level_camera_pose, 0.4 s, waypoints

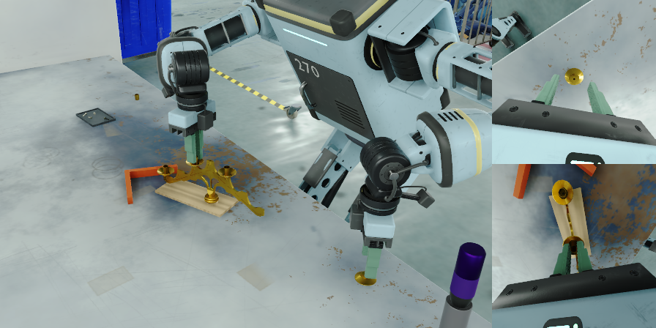R -114 570 1077, 0 100 0, 54 0 84, 13. L 234 638 790, -1 100 0, -12 0 -99, 55. Base. Camera 1442, 0 48 88, 100 -1 0
R472643519500600500554500584013 L559660447499600500488500401055 B500500500

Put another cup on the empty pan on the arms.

R472643519500600500554500584028
